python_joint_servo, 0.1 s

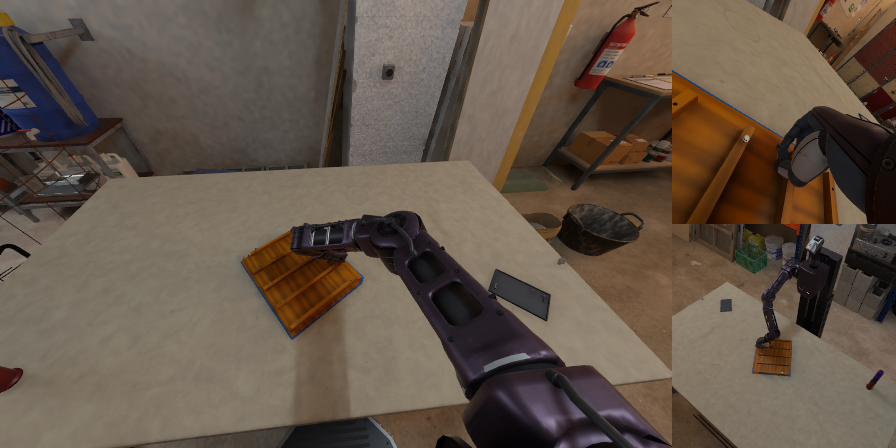R joints 77 1 -120 58 62 -80 136, 570 -40 22, 5 3 -100, 45 -89 0, 0, tips 15 35 90, 16 45 91, 5 37 56, -8 35 50, -18 34 45. Torso joints 669. Base. Head -5 45. Camera 132 -8 632, 70 -6 -71, -9 -100 0
arm.servo_j([1.343, 0.011, -2.092, 1.014, 1.076, -1.390, 2.380])
arm.gripper.move(0.000)
arm.move_thumb(0.015, 0.035, 0.090)
arm.move_index(0.016, 0.045, 0.091)
arm.move_middle(0.005, 0.037, 0.056)
arm.move_ring(-0.008, 0.035, 0.050)
arm.move_little(-0.018, 0.034, 0.045)
torso.move(0.669)
base.move(0.000, 0.000, 0.000)
head.move(-0.091, 0.794)

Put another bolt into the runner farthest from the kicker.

arm.servo_j([1.359, 0.016, -2.100, 1.031, 1.090, -1.391, 2.384])
arm.move_index(0.016, 0.044, 0.091)
